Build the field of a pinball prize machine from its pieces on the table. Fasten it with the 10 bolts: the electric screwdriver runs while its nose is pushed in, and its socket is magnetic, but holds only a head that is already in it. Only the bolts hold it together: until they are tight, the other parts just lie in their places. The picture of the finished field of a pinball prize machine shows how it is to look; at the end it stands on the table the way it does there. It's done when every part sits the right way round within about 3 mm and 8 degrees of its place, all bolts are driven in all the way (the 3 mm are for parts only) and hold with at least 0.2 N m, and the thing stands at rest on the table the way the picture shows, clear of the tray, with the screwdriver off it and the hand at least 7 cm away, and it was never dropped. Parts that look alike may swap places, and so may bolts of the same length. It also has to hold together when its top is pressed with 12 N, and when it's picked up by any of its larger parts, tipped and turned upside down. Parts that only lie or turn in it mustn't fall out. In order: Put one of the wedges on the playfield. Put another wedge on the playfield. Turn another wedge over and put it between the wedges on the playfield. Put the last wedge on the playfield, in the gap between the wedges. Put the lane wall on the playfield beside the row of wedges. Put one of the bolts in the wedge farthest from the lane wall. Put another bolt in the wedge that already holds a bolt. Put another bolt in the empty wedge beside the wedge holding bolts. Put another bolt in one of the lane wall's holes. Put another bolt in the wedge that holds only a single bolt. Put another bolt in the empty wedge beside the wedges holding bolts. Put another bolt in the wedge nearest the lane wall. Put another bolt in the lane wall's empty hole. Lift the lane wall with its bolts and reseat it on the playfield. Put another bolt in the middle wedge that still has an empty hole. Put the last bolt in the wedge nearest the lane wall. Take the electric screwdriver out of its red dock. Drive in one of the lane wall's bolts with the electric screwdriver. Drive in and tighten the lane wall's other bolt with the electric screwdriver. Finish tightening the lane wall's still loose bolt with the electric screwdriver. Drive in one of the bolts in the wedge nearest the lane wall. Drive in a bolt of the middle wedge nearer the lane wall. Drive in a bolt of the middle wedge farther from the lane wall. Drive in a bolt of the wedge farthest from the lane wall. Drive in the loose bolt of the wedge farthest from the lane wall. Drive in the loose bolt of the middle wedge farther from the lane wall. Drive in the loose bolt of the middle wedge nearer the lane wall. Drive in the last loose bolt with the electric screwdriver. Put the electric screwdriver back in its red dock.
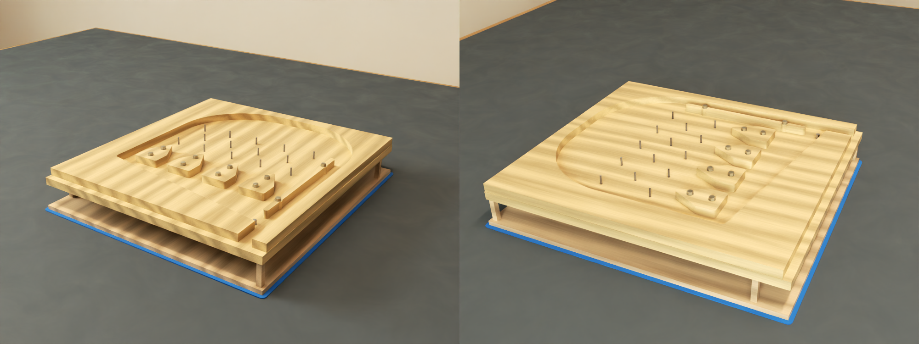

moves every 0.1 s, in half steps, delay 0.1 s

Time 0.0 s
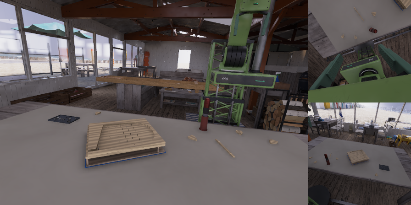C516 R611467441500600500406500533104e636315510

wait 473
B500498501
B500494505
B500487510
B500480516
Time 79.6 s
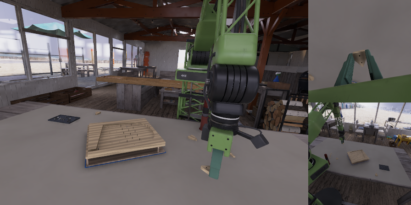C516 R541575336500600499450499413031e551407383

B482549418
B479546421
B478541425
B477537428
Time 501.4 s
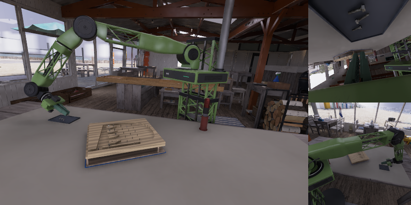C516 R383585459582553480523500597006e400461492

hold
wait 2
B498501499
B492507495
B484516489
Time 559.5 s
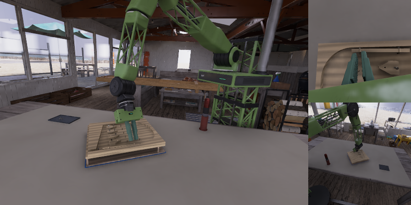C516 R485585388527584454416498446012e497422438

R500460500
R500458500
R500462500
R500476500
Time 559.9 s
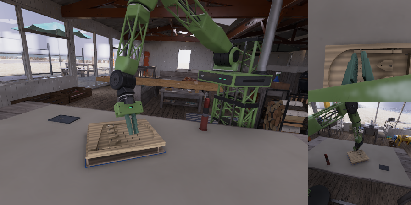C516 R485578388527584454416498446012e499415440

hold
hold
hold
hold
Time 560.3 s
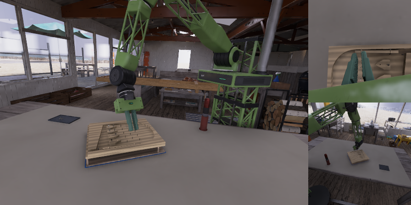C516 R485575388527584454416498446012e500412441

B500500501
B500500511
B500500528
B501499545
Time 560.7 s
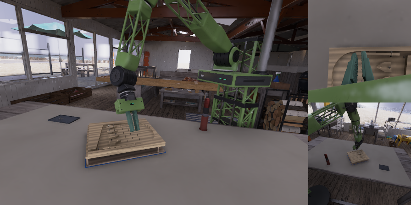C516 R488574385528584454417498445012e501412439

B501499551
B501500544
B500500528
hold
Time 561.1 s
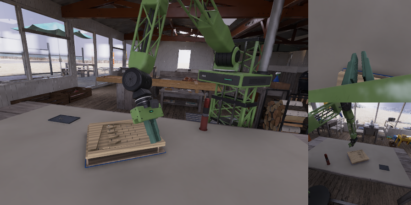C516 R509575365534584459425498434012e515412421

hold
hold
hold
hold
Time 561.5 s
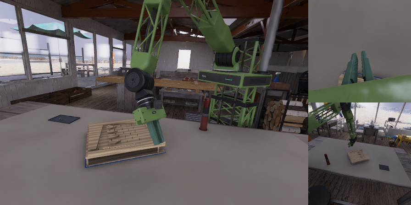C516 R510575365534584459425498434012e517412419

R500500500
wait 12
R499500502500500500503
R494498506503502502503
R487498513507506504495
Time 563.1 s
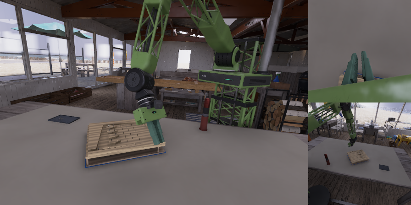C516 R510574365534584459425498433015e517412419

R479498522513510506500
R469502530518512509500
R463506535521514511500
R457510541525518514500
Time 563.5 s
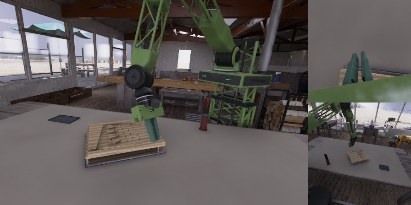C516 R506574369528589464421500438010e517410421

R452514545526520515500
R452518545528520516500
R453524546528518516500
R453526546525518516500
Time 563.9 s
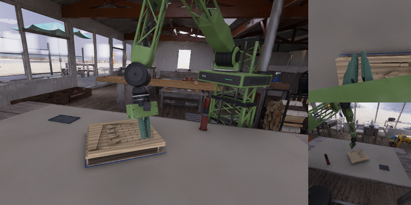C516 R496577378515596478413502450010e517408422

R456528543523518515500
R462528537523516512500
R469528530520512510500
R478524524513510509500
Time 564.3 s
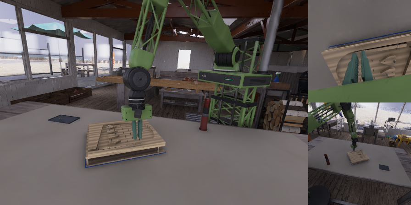C516 R487583387503600493408501462010e515412421

R489514514508506505500
hold
hold
hold
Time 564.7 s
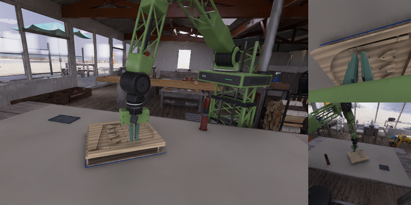C516 R484586390499600500406499466010e515415420

hold
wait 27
R500502500
R499506502
R499510502
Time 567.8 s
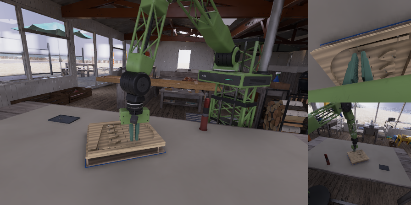C516 R484586390499600500406499466010e515415420

R500514500500502500500
R500514500
R500512500
R500508500
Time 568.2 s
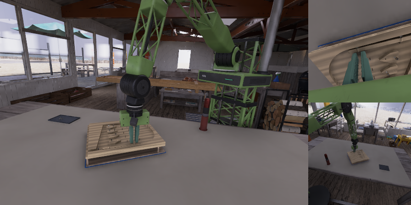C516 R484589390499600500406499467010e514417419

R500506500500500500490
R500504500
R500502500
hold
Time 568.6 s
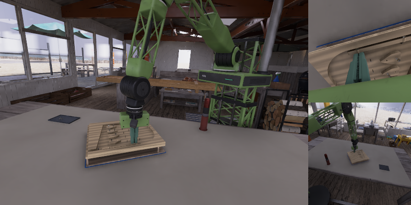C516 R484590391499600500406499467002e513418419

hold
hold
hold
hold
hold
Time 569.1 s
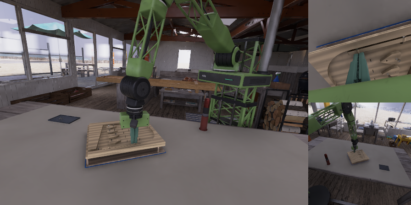C516 R484590390499600500406499467002e513418419

hold
hold
R499500502500498500500
R498500503500496500500
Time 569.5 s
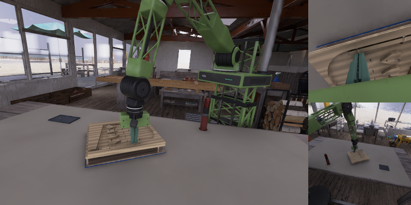C516 R484590390499600500406499467002e513418419

R497500505500494500500
R497500505500492500500
R496500507500492500500
R496500507500492500500
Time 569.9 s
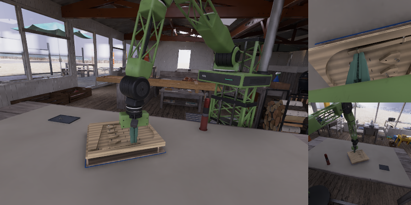C516 R483590391499600500408499462002e513418420

R496500507500492500500
R497500505500492500514
R498500503500494500504
hold
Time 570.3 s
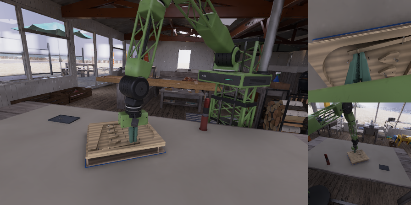C516 R482590393499600500410499457014e512418420

hold
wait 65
R500498500
R500490500500502500500
R500480500500504500500
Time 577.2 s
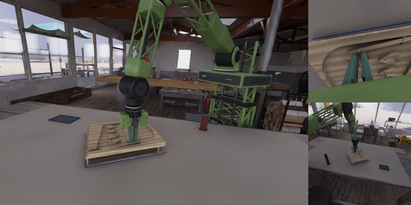C516 R482590393499600500410499456010e512418421

R502474501500508500500
R503474499500514500503
R503474499500522500500
R503476499500528500500
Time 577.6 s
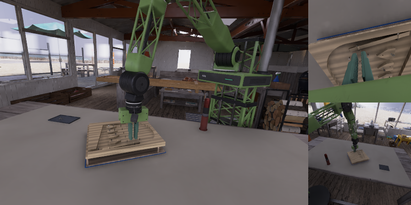C516 R483585393499600500408499462014e514414422

R504482498500532500500
R504490498500536500500
R506494499500536500500
R506494499500536500500
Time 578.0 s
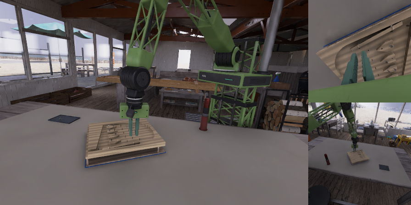C516 R483581392499600500401499484013e515410422

R504496498500538500500
R504496498500538500500
R506496499500536500500
R507498497500536500500
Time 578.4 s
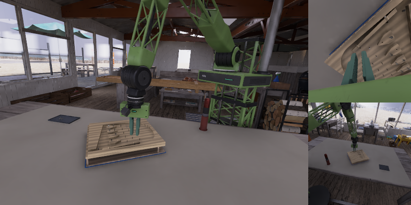C516 R484580392499600500401499512013e516409422

R506500499500536500500
R506500499500538500500
R506498499500538500500
R504500498500536500500
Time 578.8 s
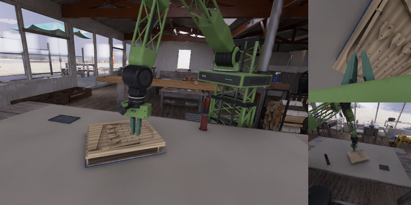C516 R485580392499600500408499538013e517409422

R504502498500536500500
R506502499500536500500
R506502499500536500500
R506502499500538500500
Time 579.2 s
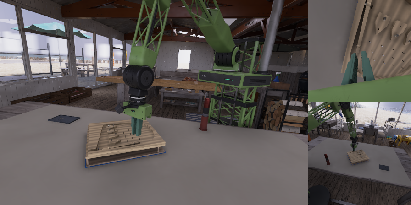C516 R486580391499600500421499562013e517409421

R504504498500538500500
R504506498500534500500
R504510498500532500500
R503510499500528500500
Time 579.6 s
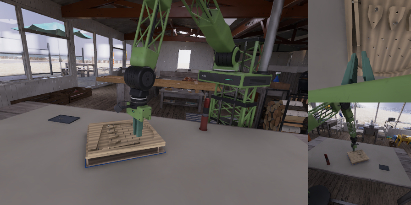C516 R487581391499600500441500581013e518410420

R503510499500522500500
R503508499500514500500
hold
R500500500500502500500
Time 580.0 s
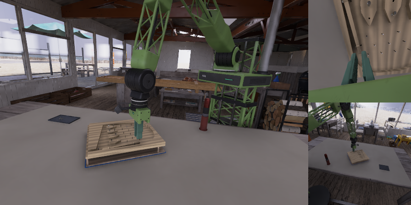C516 R488583390499600500455500589013e517411420

hold
hold
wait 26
R500504500
R500510500
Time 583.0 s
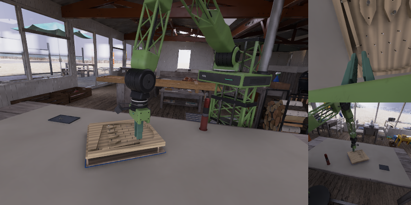C516 R488583390499600500456500590013e517411420

R500516500
R500520500
R500518500498500499500
R500516500
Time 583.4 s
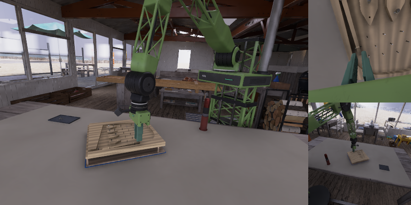C516 R488586390499600500456500590013e517414419

R499512502
R500510500
R500508500
R500506500500500500487
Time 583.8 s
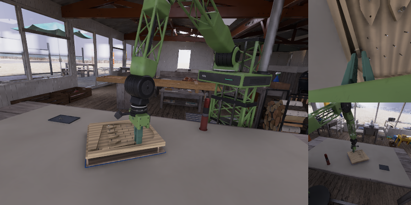C516 R488589390500600499456500590013e515416418

R500504500
hold
hold
hold
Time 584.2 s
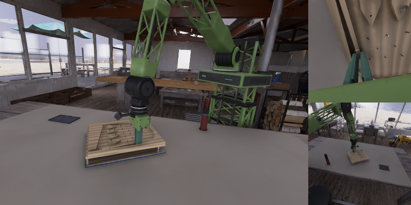C516 R488590390500600499456500590009e515417418

hold
hold
hold
hold
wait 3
